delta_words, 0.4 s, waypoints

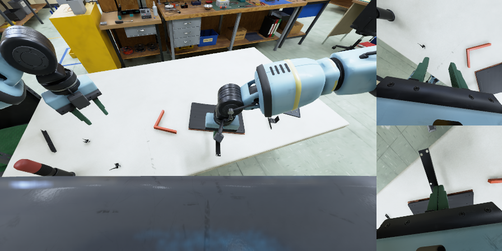R 117 465 262, -1 100 1, -99 -1 10, 0. L -312 331 264, 1 100 1, 69 -1 72, 47. Base. Head 0 56. Camera 1358, 0 83 56, 100 0 0

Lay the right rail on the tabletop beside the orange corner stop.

R left 2 down 1 away 3 tipaway 0 open 4 L left 2 down 2 away 4 tipaway 0 B561545501
